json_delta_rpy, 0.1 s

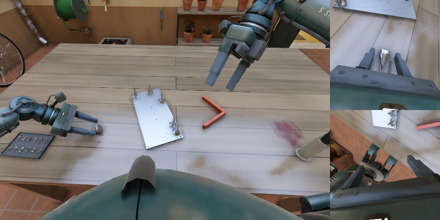R 387 -197 261, -35 41 -84, 38 -76 -53, 110. L 464 226 34, 1 -77 -63, -100 -2 1, 52. Base. Camera 107 -10 498, 66 -8 -75, -13 -99 0

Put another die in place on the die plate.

{"left": {"position": {"x": -0.3, "y": -3.6, "z": -4.7}}}
